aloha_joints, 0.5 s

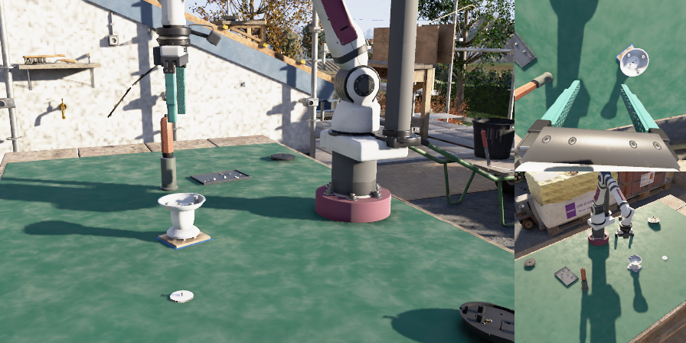R joints 8 18 95 -26 78 -4, 385 -70 239, -1 -6 -100, 42 90 -6, 78. Camera 615 1044 391, -33 -91 -24, -94 34 -1
[0.143, 0.314, 1.666, -0.455, 1.368, -0.070, 0.97]

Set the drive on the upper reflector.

[-0.180, 0.273, 1.780, -0.431, 1.285, 0.011, 0.97]
